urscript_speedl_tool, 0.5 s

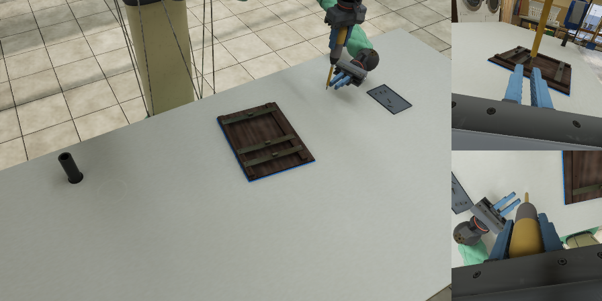R 351 667 1018, -1 100 -1, -93 -1 -36, 35. L 384 850 1039, -72 0 -69, -69 -1 72, 13. Base. Camera 966, -1 76 65, 100 1 0

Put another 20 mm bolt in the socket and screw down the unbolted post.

speedl(in_tool([-0.002, 0.198, 0.028, 0.00, 0.00, 0.00]), a=5) # right
rq_move(198) # right
speedl(in_tool([0.007, -0.093, -0.164, 0.09, -0.87, -0.38]), a=5) # left
rq_move(226) # left
set_base([0.000, 0.000, 0.000])
